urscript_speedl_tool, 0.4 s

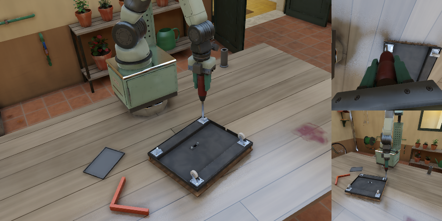R 86 669 1078, 0 100 0, 86 0 -51, 35. Camera 869, -5 58 81, 100 9 0

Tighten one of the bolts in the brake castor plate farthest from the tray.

speedl(in_tool([0.001, -0.001, 0.015, 0.00, 0.00, 0.00]), a=5)
rq_move(254)
